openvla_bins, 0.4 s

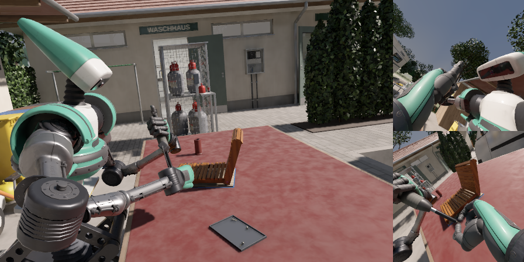R -85 156 957, -49 24 84, 83 -14 53, 0, tips 17 37 106, 18 58 108, 7 45 63, -10 43 56, -22 42 51. L -197 -17 972, -76 0 -65, -52 60 61, 0, tips 66 -96 79, 21 -42 76, 5 -42 76, -11 -35 72, -28 -42 75. Base. Camera 481, -9 -97 -22

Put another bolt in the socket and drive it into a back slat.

135 120 134 131 121 135 0 128 128 128 128 128 128 128 128 134 128 126 133 128 127 132 141 112 149 133 107 134 1 128 128 128 128 128 128 128 128 128 128 128 128 128 128 128 128 128 128
